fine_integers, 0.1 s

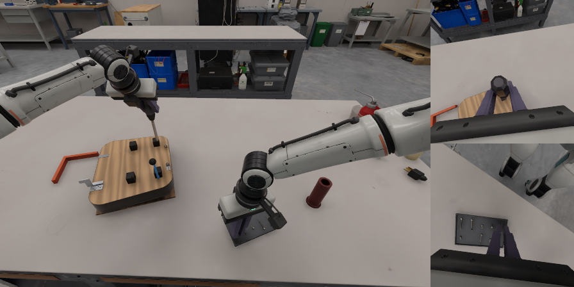R 404 -52 33, -4 9 -100, -39 92 10, 9. L 739 251 234, 61 0 -79, 0 -100 0, 31. Base. Camera 154 3 584, 76 2 -65, 3 -100 0
40411,-5242,3268,6262,-30570,-1487,909,73891,25104,23429,-29736,16,-10050,3100,0,0,0

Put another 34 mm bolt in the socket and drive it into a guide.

40427,-5385,2462,6253,-30512,-2045,954,73794,25100,22731,-29741,19,-10009,2114,-8,-3,-4
